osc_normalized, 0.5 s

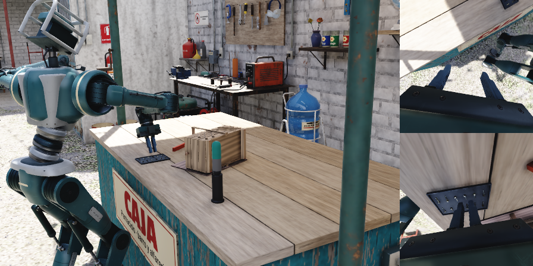R 420 -156 41, -15 -35 -92, 92 -39 0, 12. L 391 324 273, 11 -32 -94, -94 -34 0, 69. Base. Camera -1024 -1475 599, 79 56 -24, 57 -82 -3

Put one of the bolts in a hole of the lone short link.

[0.008, 0.019, -0.058, -0.344, 0.143, 0.031, 0.78, 0.000, 0.000, 0.000, 0.000, 0.000, 0.000, -0.26, 0.000, 0.000, 0.000]
